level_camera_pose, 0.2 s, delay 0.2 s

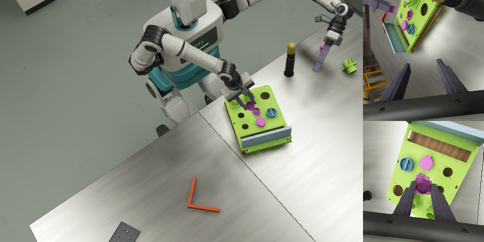R 81 1527 1000, 32 95 2, -86 30 -42, 34. L 382 1502 1139, -45 64 -62, 19 75 63, 62. Base. Camera 1663, -12 85 52, 99 14 0
R520882500532595502414530458034 L595876535455564438519575563062 B500500500

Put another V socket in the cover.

R512890502506598480403502477023 L613885552485580442567551554062
